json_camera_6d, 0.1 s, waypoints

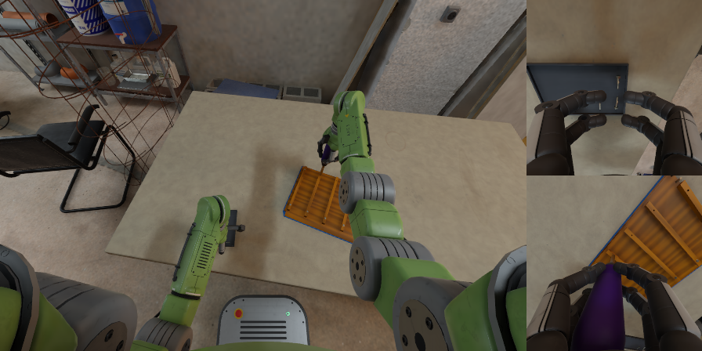R 255 -69 867, -2 57 82, 32 78 -53, 9, tips 19 -19 145, 18 6 145, -18 7 145, -18 -20 145. L -162 234 807, -10 55 83, -3 83 -56, 20, tips 19 18 130, 18 -18 131, -18 -18 131, -18 18 131. Base. Head 0 56. Camera 1589, 0 -56 -83
{"right": {"position": [0.255, -0.069, 0.867], "rotation": [0.949, -0.251, 0.191, 0.315, 0.785, -0.534], "gripper": 0.009, "thumb": [0.019, -0.019, 0.145], "index": [0.018, 0.006, 0.145], "middle": [-0.018, 0.007, 0.145], "ring": [-0.018, -0.020, 0.145]}, "left": {"position": [-0.162, 0.234, 0.807], "rotation": [0.994, 0.085, 0.065, -0.035, 0.831, -0.555], "gripper": 0.020, "thumb": [0.019, 0.018, 0.130], "index": [0.018, -0.018, 0.131], "middle": [-0.018, -0.018, 0.131], "ring": [-0.018, 0.018, 0.131]}, "base": [0.000, 0.000, 0.000], "head": [0.000, 0.977]}

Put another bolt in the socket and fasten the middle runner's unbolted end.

{"right": {"position": [0.256, -0.078, 0.857], "rotation": [0.949, -0.251, 0.189, 0.314, 0.784, -0.536], "gripper": 0.000, "thumb": [0.017, -0.002, 0.138], "index": [0.025, -0.019, 0.130], "middle": [-0.012, -0.016, 0.132], "ring": [-0.012, 0.006, 0.134]}, "left": {"position": [-0.162, 0.234, 0.806], "rotation": [0.994, 0.085, 0.065, -0.035, 0.831, -0.555], "gripper": 0.020, "thumb": [0.019, 0.018, 0.131], "index": [0.018, -0.016, 0.130], "middle": [-0.018, -0.018, 0.131], "ring": [-0.018, 0.017, 0.131]}, "base": [0.000, 0.000, 0.000], "head": [0.001, 0.986]}
